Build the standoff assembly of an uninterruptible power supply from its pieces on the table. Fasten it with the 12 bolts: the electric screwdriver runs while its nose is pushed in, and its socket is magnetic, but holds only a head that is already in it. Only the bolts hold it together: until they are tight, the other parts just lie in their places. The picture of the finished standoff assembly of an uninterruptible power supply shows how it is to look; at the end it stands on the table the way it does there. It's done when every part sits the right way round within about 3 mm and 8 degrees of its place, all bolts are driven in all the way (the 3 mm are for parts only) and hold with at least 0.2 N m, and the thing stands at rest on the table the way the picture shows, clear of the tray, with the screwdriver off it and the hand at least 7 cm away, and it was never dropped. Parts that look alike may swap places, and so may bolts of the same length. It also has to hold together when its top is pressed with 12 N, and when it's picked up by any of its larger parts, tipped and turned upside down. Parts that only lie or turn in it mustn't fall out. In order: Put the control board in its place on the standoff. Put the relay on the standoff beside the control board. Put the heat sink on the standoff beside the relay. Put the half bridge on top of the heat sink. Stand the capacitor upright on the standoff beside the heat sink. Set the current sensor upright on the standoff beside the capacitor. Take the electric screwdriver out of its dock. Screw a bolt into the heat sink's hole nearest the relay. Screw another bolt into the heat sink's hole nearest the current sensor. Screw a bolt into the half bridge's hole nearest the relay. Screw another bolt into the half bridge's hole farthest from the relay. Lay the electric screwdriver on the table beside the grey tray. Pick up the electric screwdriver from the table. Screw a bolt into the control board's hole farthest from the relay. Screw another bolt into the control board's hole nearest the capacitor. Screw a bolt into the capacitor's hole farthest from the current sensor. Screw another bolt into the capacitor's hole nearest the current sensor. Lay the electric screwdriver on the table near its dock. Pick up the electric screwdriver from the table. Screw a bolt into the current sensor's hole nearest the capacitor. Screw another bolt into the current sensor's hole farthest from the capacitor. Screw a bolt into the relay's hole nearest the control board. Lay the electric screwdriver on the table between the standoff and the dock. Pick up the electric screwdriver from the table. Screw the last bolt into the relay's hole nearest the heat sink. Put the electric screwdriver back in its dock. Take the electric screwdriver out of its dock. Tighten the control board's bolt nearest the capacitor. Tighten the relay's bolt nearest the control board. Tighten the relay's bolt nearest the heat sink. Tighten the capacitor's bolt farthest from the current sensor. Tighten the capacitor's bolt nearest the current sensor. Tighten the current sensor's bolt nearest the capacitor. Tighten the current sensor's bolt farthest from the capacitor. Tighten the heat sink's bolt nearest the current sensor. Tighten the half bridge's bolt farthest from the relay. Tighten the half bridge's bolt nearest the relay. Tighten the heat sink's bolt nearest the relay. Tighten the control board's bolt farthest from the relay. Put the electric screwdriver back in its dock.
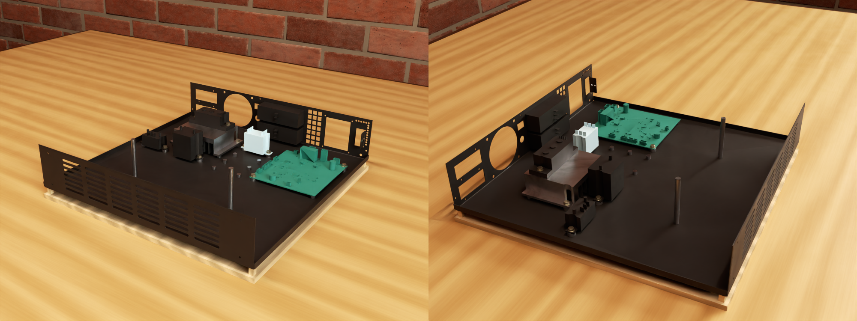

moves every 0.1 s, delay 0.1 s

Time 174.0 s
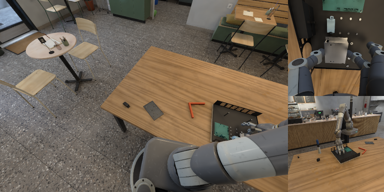C556 R672688294498600500538501593057t500458676i530595676m500538678r470595676e608549268 E512556

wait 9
R500500500
R500502500500500498500
R500504501500500497500
R500504501499500497500
R501503500
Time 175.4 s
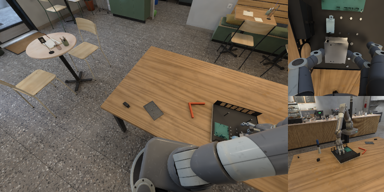C556 R672689294502600499538500593057t500458676i530595676m500538678r470595676e608548270 E512556

hold
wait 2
R500500500
hold
hold
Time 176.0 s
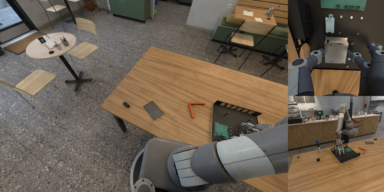C556 R672690294502600499538500593057t500458676i530595676m500538678r470595676e608549270 E512556

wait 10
R500501500
R500502500
hold
hold
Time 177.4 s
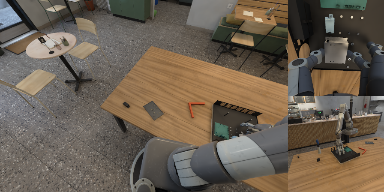C556 R672690294502600499538500593060t500456676i530595676m500540678r470595676e609549270 E512556

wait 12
Rt500510498m500485497
Rt500503499m500495499
Rt500499500m500501500
Rt500498500m500502500
Rt500497500m500503500
Rt500496500m500504500
Rt500496500
Rt500498500i500509496m500503500r500508496
Ri500519490r500516491
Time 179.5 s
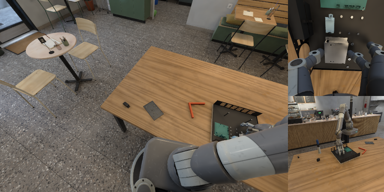C556 R672690294502600499538500593067t500453676i530595676m500543678r470595676e608549270 E512556

Ri500520488r500517491
Ri500516489r500516490
Ri500512491r500513491
Ri500510492r500512491
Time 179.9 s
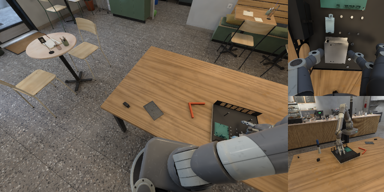C556 R672690294502600499538500593068t500453676i530616664m500544678r470614665e608549270 E512556

hold
Rr500505496
Ri500502498
Ri500503497
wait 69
R499498500
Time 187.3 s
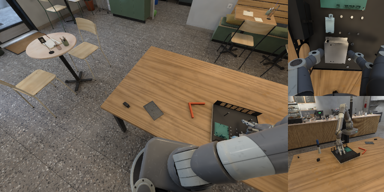C556 R672690294502600499538500593068t500453676i530622659m500544678r470625657e608549270 E512556

R499495500
R499487500
R499479501
R497473505500498500500
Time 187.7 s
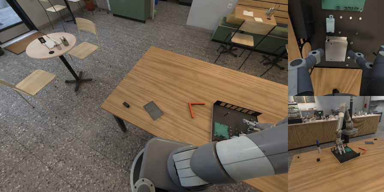C556 R672685294502600499538500593068t500453676i530622659m500544678r470625657e605546269 E512556

R493470510500495500500t500501500i500503497
R487472518500492500500i500504496
R482478527499489500500i500503497m500499500
R476486535499487501500t500502500i500502498m500496500e486494506
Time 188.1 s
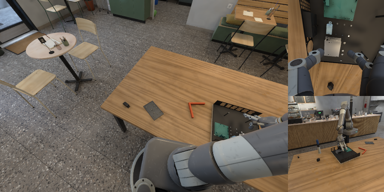C556 R668674300503600500529500596068t500453676i530622659m500544678r470625657e599541269 E512556

R472494540499485501500t500501500i500503497m500499500
R470498542500483501500t500503500i500503497m500496500
R470499543500482501500t500501500m500501500
R469501541500482501500t500501500i500505496m500501500
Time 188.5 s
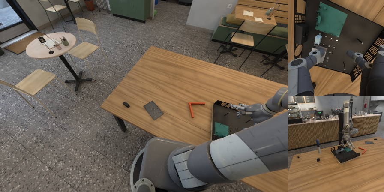C556 R655671318502600499505501600064t500455676i530621660m500541678r470625657e593539273 E512556

R467502540500482500500t500501500m500501500
R466502538500482500500i500504496
R464500536500483501500i500501499m500499500
R462500534500483501500t500502500i500499500m500497500
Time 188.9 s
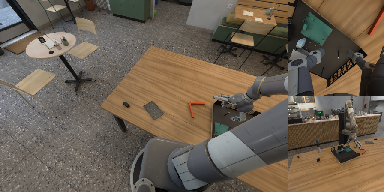C556 R641671335502600499478501597064t500455676i530625657m500542678r470625657e591538279 E512556

R459500534500482500500t500506500i500496504m500491499r500497502
R458500533500482500500t500510499i500493506m500486498r500493506
R459500531500482501500t500501500i500501499m500501500r500501499
R459499530500482501500m500505501
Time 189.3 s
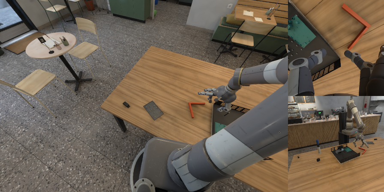C556 R623671350502600499452502588048t500461675i530621661m500533677r470621660e587538285 E512556

R457498529500482501500t500500501m500504501
R455499527500482500500t500499500m500502500
R455500524500482500500e494503511
R453500521499483501500
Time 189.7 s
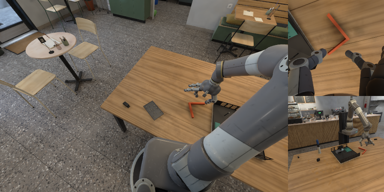C556 R604671363502600499429502571055t500460676i530624657m500538678r470625657e583538290 E512556

R451500519500483501500
R450500519500482501500
R450500518500482501500t500501500
R451500517500482500500t500502500i500499501m500497500r500499501
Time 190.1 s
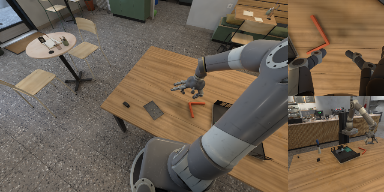C556 R582671372502600499413502549056t500459676i530624657m500539678r470625657e579539296 E512556

R450500515500482500500t500506499i500496504m500491498r500496503
R449499512500482501500t500510498i500493506m500485497r500493506
R448500509500482501500t500512498i500493506m500483496r500493506
R448500506500483501500t500498501i500503497m500505502r500504497
